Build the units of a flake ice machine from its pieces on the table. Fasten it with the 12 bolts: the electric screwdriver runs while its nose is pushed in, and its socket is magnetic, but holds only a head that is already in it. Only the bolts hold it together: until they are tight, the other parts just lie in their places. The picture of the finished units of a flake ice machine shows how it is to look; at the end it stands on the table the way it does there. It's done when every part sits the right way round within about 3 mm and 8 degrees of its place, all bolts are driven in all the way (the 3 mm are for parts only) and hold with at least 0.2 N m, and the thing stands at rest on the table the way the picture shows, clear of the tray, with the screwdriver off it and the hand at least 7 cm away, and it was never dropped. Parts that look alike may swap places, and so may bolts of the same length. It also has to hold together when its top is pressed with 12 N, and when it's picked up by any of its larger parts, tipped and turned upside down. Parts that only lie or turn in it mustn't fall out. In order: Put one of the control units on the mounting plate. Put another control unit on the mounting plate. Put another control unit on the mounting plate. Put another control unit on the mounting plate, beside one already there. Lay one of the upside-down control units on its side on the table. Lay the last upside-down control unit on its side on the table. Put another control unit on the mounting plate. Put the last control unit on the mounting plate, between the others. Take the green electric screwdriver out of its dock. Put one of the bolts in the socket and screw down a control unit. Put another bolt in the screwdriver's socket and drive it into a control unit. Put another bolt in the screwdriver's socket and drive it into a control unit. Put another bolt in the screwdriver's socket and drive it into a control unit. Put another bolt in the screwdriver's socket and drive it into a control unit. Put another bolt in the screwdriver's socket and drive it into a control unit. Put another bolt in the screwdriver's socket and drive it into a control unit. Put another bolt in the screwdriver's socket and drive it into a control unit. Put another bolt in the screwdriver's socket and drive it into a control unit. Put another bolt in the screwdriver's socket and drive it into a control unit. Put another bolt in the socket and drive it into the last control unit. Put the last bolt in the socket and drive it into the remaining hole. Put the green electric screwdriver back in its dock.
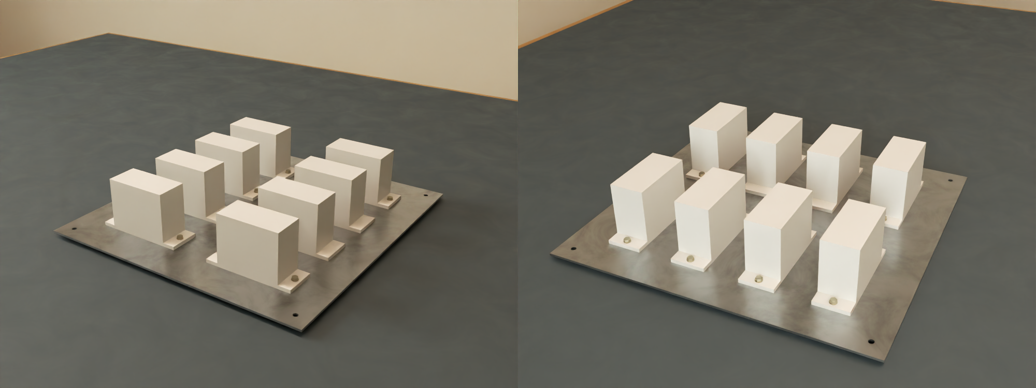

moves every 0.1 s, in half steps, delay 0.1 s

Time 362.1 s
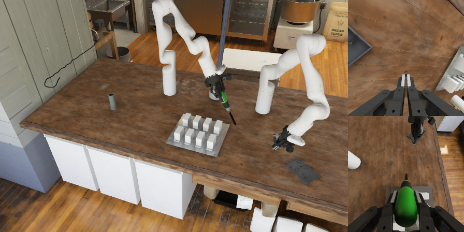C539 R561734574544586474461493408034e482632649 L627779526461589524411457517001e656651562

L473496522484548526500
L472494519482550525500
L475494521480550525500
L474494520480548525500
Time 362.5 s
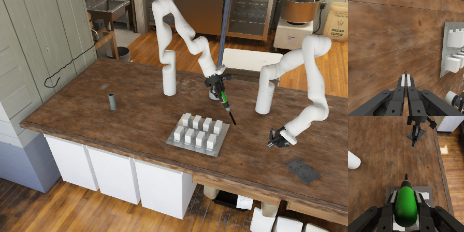C539 R561734574544586474461493408034e482632649 L621778530455585528433447552001e663653562

L474494520481546528500
R500498500 L472494523481548528500
L473494524478548529500
L472494523476546528500
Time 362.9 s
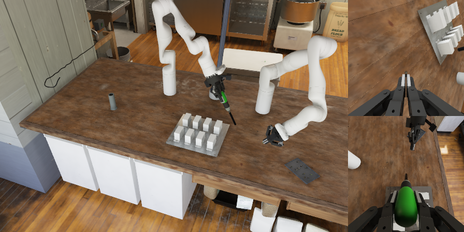C539 R561734574544586474461493408034e482632649 L615777535449580532467447578001e670655562

L475496521475546530500
L473494522474546532500
L472496523474546532500
L469494524471544532500
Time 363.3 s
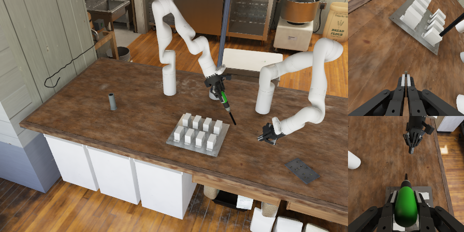C539 R561734574544586474461493408034e482632649 L609776540444575536506461592001e678660561

L469492524471544532500
L464492529471544534500
L455490533471542534500
L443490542476534528500
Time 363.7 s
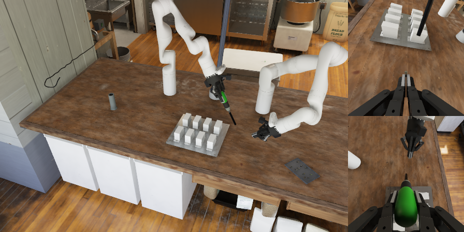C539 R561734574544586474461493408034e482632649 L602774546438568539542487590001e686666561

L433488548482522520500
L433490548490512510500
L444494538
L459498526
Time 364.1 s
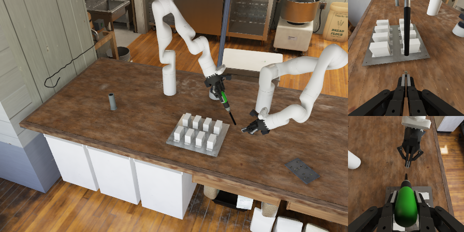C539 R561734574544586474461493408034e482632649 L589772555436566540553499585001e685666559

L474500515
L487500507
hold
hold
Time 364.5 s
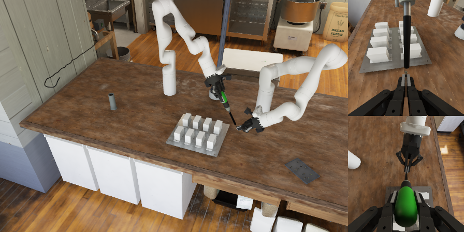C539 R561734574544586474461493408034e482632649 L585772558436566540552499585001e683666558

L501498498
hold
L500500500
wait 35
R503500499
R506504497
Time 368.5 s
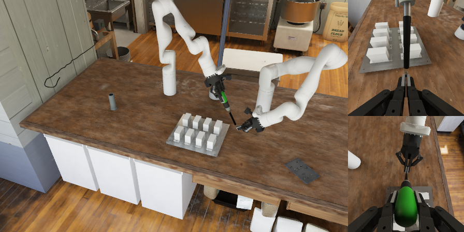C539 R561734574544586474461493408034e482632649 L585772558436566540552498585001e683666559

R507506495
R505506496
R505504496
R504504497
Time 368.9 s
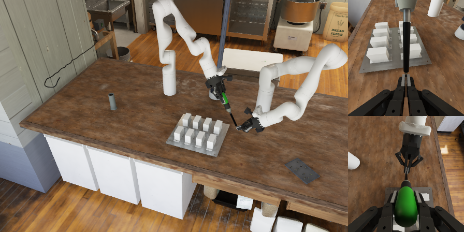C539 R563735573544586474461493408034e483632647 L585772558436566540552498585001e683666559

R503504499505510496500 L500498500
R502502501511522492500
R502500501514528491500
R502500501514530491500
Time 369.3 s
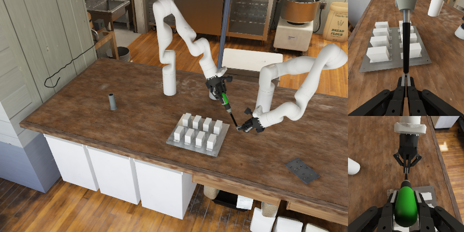C539 R563735573544586474449500414034e484632648 L585772558437566540552498585001e683666559

R499500502514532491500
R499500502516532491500
R500500500516530491500
R500500500515530492500
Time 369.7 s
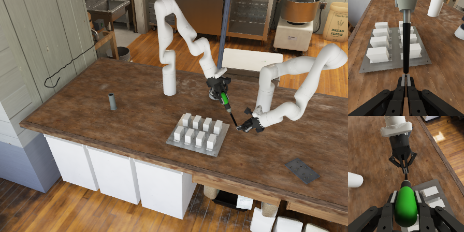C539 R563735573544586473431513428034e486631650 L585772558436566540552498585001e683666559

R500500500515532492500
R500498500515532492500
R497500501516532491500
R497500501516530491500
